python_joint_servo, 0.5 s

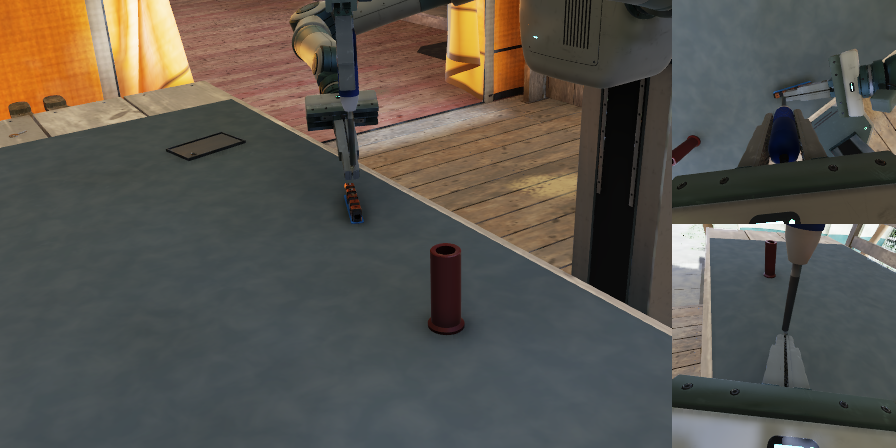R joints 67 42 -82 116 -120 31 13, 616 11 78, 36 79 -50, 91 -42 0, 2. L joints 103 17 -85 86 -78 99 38, 622 26 241, 0 0 -100, -55 -84 0, 33. Torso joints 586. Base. Camera 1254 1118 573, -43 -80 -42, -86 50 -6
right.servo_j([1.178, 0.736, -1.428, 2.016, -2.087, 0.541, 0.229])
right.gripper.move(0.002)
left.servo_j([1.801, 0.288, -1.480, 1.504, -1.367, 1.736, 0.659])
left.gripper.move(0.033)
torso.move(0.586)
base.move(0.000, 0.000, 0.000)

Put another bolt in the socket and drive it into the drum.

right.servo_j([1.180, 0.735, -1.428, 2.016, -2.085, 0.543, 0.230])
right.gripper.move(0.000)
left.servo_j([1.797, 0.288, -1.486, 1.508, -1.373, 1.727, 0.701])
left.gripper.move(0.023)
